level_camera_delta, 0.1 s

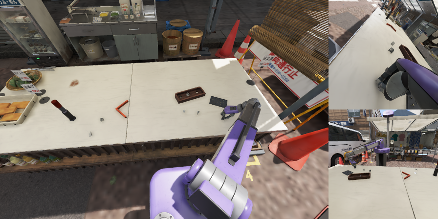R 488 872 551, -1 100 0, -95 -1 30, 0, tips 16 43 119, 23 58 122, 6 56 121, -8 28 65, -17 31 57. Base. Head -5 54. Camera 1653, 0 81 59, 100 0 0

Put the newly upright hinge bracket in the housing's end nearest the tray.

R499494500500500500501t500501500i500499500m500498500r500500498l500500501
